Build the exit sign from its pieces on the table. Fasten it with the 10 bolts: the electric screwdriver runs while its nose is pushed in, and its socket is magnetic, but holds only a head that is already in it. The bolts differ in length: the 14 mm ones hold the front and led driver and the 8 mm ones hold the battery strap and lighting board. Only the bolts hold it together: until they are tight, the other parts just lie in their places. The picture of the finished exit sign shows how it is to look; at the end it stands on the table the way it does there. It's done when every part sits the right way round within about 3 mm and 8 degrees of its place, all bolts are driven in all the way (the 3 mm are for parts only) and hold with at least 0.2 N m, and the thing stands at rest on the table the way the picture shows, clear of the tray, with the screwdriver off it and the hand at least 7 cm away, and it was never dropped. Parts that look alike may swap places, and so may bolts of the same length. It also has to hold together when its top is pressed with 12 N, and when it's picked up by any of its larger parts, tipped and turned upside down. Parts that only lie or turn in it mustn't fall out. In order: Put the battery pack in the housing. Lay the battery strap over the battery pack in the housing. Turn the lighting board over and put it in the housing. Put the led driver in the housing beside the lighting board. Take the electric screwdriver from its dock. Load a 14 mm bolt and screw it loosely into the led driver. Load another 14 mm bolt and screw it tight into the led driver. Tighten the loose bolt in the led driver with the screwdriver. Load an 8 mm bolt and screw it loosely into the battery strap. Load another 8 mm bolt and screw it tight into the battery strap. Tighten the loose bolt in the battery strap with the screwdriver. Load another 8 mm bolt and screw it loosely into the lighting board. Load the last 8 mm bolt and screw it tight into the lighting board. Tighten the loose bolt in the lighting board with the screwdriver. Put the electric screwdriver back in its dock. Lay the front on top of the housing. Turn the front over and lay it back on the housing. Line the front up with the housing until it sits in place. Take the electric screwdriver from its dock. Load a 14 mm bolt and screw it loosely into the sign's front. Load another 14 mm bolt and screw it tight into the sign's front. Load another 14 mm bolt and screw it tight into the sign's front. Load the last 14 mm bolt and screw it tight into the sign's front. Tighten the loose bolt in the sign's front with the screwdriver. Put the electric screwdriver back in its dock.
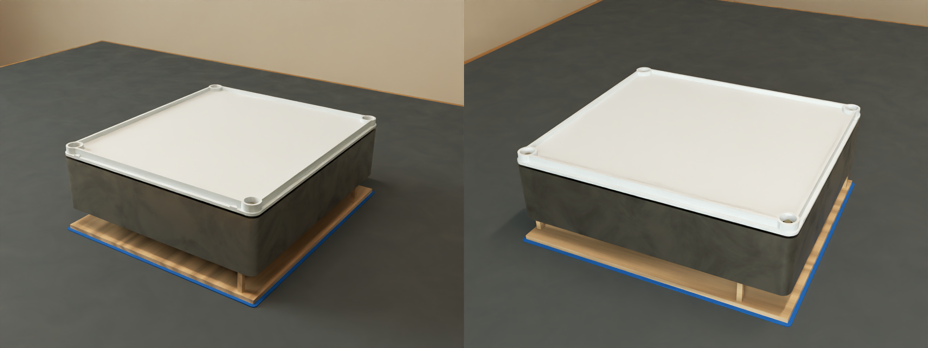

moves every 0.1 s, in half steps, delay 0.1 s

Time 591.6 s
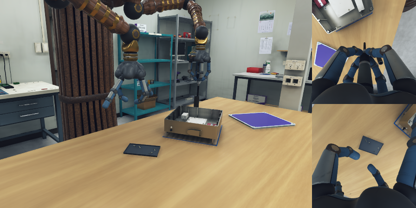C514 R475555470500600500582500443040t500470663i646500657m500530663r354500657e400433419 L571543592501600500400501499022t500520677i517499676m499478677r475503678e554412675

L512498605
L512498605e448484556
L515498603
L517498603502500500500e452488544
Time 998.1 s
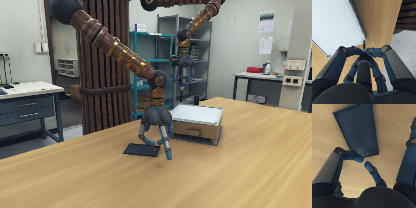C514 R503599460500600500594500534011t500485663i646500658m500515662r354500657e421464452 L541548569501600500400501499022t500520678i520498677m496478677r478503678e599413627

Lt501477485
Lt501477485
Lt501477485
Lt501477485
Lt501477485
Lt501477485
Lt501477485
Lt501477485
Lt501477485
Lt501477485
Lt501477485
Lt501477485
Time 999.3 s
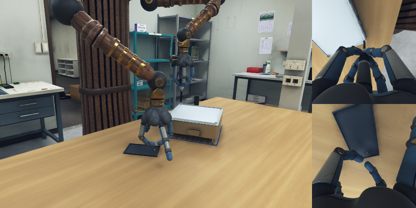C514 R503600460500600500594500534011t500485663i646500658m500515662r354500657e421464452 L541548569501600500400501499022t500520678i520498677m496478677r478503678e599413627

Lt501477485
Lt501477485
Lt501477485
Lt501477485
Lt501477485
Lt501477485
Lt501477485
Lt501477485
Lt501477485
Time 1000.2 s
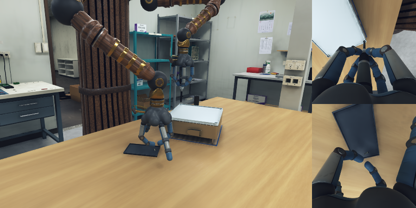C514 R503600460500600500594500534011t500485663i646500658m500515662r354500657e421464452 L541548569501600500400501499022t500520678i520498677m496478677r478503678e599413627

Lt501477485
Lt501477485
Lt501477485
L498500502t501477485
L498502502498500498500t501477485
L498504502t501477485
L496504501t501477485
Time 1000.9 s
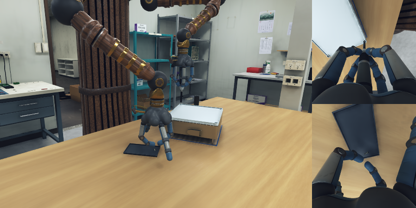C514 R503600460500600500594500534011t500485663i646500658m500515662r354500657e421464452 L541549569501600500400501499022t500520678i520498677m496478677r478503678e599414627

L496504501t501477485
L498504502t501477485
L498506502t501477485
L497506504t501477485
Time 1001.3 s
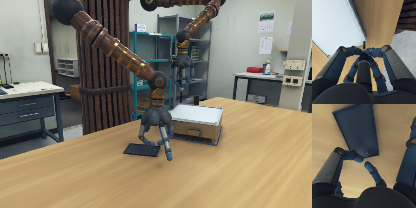C514 R503600460500600500594500534011t500485663i646500658m500515662r354500657e421464452 L541550569502600500400502499022t500520677i519498677m496478677r478503678e599415626

L497508504t501477485
L498508502t501477485
R500498502 L498502502t501477485
Lt501477485
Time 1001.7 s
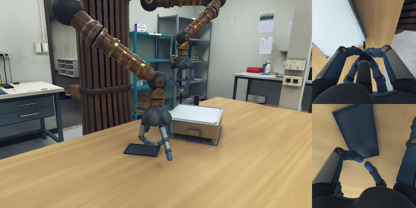C514 R503600460500600500594500534011t500485663i646500658m500515662r354500657e421464452 L541552569501600500400501499022t500520677i520498677m496478677r478503678e599417626

L497498504t501477485
Lt501477485
Lt501477485
L500498502t501477485
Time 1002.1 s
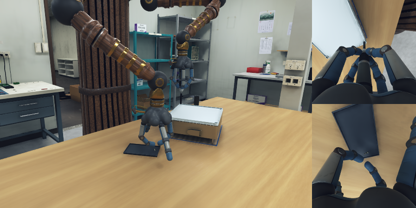C514 R503600460500600500594500534011t500485663i646500658m500515662r354500657e421464452 L541552569502600500400502499022t500520677i520498677m496478677r478503678e599417626

Lt501477485
Lt501477485
Lt501477485
Lt501477485
Lt501477485
Lt501477485
Lt501477485
Lt501477485
Lt501477485
L498500502t501477485
Lt501477485
L498504502t501477485
L496508501t501477485
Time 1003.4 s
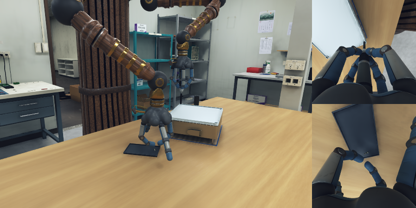C514 R503600460500600500594500534011t500485663i646500658m500515662r354500657e421464452 L541552569501600500400501499022t500520677i520498677m496478677r478503678e599417626

L496512503t501477485i466503475
L497512504t501477485
L498512502500500500500t501477485
L498514502t501477485
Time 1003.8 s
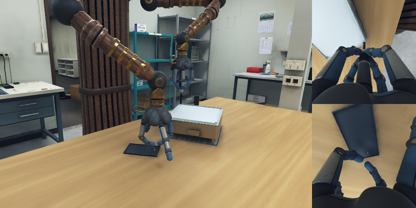C514 R503600460500600500594500534011t500485663i646500658m500515662r354500657e421464452 L541553569502600500400502499022t500520677i519497677m496478677r478503678e599418626

L499514504i467503476r536497475
L499516504
hold
L499516504m504534477
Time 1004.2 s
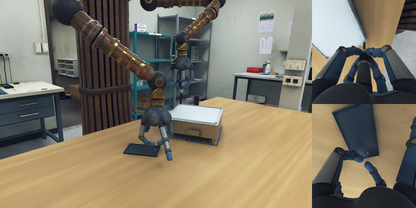C514 R503600460500600500594500534011t500485663i646500658m500515662r354500657e421464452 L541553569502600500400502499022t500520677i519497677m496478677r478503678e599418626

hold
L499516504
L497518504
L498518502
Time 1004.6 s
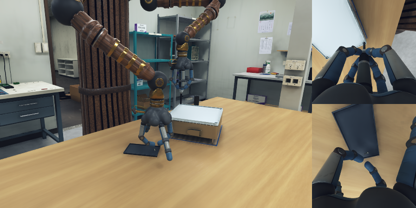C514 R503600460500600500594500534011t500485663i646500658m500515662r354500657e421465452 L541553569502600500400502499022t500520677i519497677m496478677r478503678e599419626

hold
L500520502
hold
L499520504
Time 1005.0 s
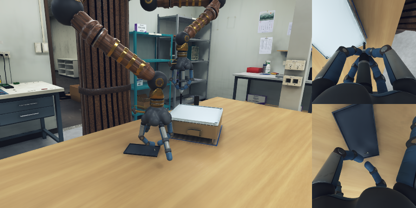C514 R503600460500600500594500534011t500485663i646500658m500515662r354500657e422464452 L541553569502600500400502499022t500520677i519497677m496478677r478503678e599419625

hold
L499522504
hold
L499522504e501532510
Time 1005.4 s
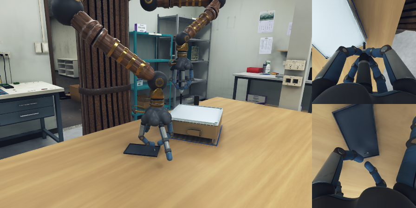C514 R503600460500600500594500534011t500485663i646500658m500515662r354500657e422464452 L541554569502600500400502499022t500520677i519497677m496478677r478503678e599419625

Re506498499 Le502542518
L500522502e501544520
Re507496507 L500524502
hold
